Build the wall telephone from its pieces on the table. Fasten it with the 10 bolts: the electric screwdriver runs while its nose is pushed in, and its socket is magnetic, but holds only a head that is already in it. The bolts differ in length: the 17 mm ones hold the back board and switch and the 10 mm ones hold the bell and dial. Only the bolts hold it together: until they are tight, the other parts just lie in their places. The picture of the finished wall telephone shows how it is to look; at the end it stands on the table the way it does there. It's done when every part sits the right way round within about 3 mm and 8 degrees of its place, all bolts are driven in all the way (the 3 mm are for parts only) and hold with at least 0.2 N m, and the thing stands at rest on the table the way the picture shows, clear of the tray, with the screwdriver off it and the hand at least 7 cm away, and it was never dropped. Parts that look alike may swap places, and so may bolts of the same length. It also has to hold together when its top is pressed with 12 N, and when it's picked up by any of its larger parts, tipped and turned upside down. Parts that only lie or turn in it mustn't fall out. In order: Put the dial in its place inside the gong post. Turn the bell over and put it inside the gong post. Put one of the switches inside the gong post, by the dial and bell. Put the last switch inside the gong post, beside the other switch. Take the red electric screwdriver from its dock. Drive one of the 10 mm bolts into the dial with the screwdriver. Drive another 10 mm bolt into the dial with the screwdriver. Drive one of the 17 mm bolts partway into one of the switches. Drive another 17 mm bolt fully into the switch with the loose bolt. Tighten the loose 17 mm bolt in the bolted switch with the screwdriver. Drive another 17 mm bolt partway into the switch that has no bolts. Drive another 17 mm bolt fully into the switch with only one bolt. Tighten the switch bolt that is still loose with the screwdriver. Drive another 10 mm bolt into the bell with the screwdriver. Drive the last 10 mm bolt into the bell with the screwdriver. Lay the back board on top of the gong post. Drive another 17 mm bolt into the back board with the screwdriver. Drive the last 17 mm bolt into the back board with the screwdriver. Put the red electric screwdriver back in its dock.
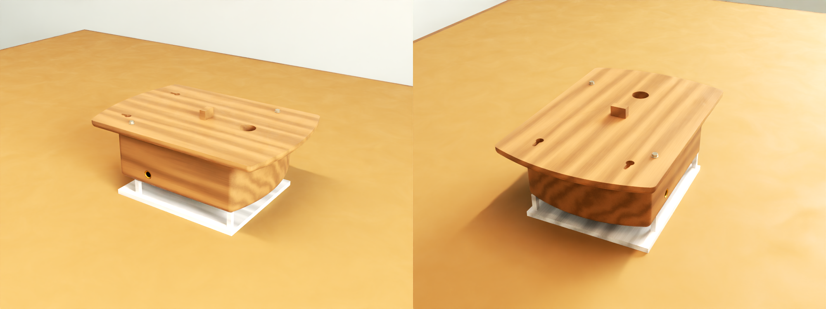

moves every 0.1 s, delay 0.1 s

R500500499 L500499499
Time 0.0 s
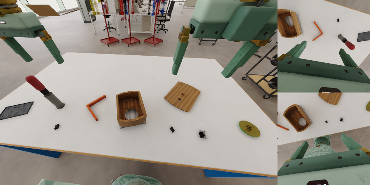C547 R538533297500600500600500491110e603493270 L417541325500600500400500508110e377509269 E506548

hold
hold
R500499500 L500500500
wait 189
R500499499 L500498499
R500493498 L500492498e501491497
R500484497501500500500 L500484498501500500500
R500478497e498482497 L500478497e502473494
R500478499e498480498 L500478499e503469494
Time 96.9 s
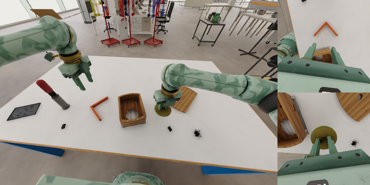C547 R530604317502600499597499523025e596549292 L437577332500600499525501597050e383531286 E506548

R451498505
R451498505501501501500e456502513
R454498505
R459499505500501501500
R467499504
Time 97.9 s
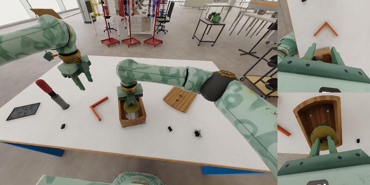C547 R490603321501600499598499521025e559547300 L437576332500600499525501597050e383531286 E506548

hold
hold
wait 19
R500501499501500500500
R500511499505501501500
R500521499509501501500
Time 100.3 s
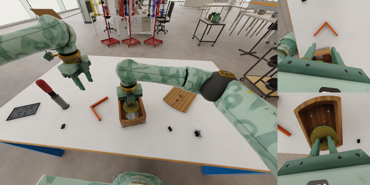C547 R490603321501600500598499521025e559547300 L437576332500600499525501597050e383531286 E506548

R500527499511500502500
R500529498512500503500e508525495
R500524498509500502500
R501516498506500501500
R501509498
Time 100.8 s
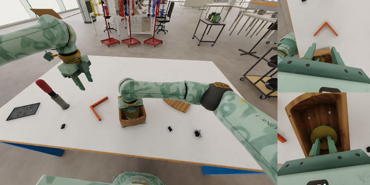C547 R490617321497598519598499520025e563559298 L437576332500600499525501597050e383531285 E506548

R500503498
R500501499
R500500499
hold
hold
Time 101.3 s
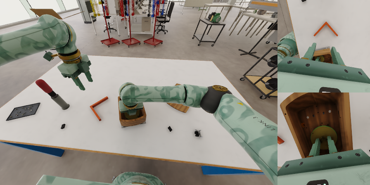C547 R490619320497598520598499520025e563559298 L437576332500600499525501597050e383531286 E506548

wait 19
R501501499
R501503498
R501503498
R500502499
R500502499
